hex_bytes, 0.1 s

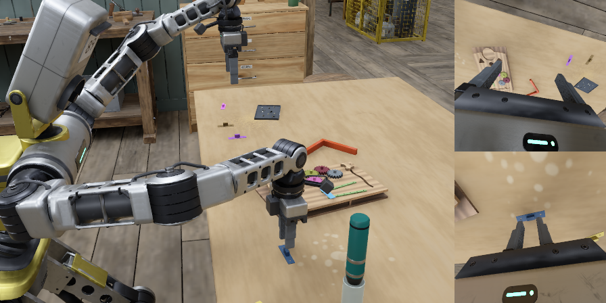R 109 646 875, 0 100 0, 24 0 -97, 26. L -2 379 1289, 1 100 0, -10 0 99, 110. Base. Camera 691, -2 43 90, 100 4 0

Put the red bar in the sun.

7FB802850800800800C2C800800800800800800000800800800
